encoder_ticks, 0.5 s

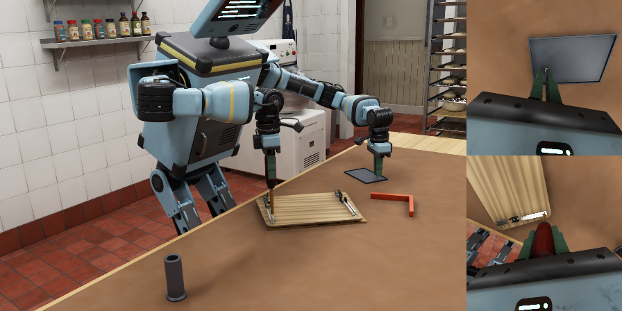R joints 118 45 -99 115 90 -83 26, 446 -190 933, 0 1 -100, 69 -72 -1, 30. L joints 79 49 -65 84 68 -85 75, 536 352 788, 0 0 -100, -70 72 0, 8. Torso joints 429. Base. Camera 1174 -1157 1352, -64 71 -29, 75 65 -6
3396,2566,920,3361,3074,1109,2341,30,2943,2604,1311,3003,2819,1080,2903,8,429,0,0,2048

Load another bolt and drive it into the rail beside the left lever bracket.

3382,2563,915,3359,3060,1118,2343,0,2934,2601,1306,2995,2813,1095,2877,9,429,0,0,2048
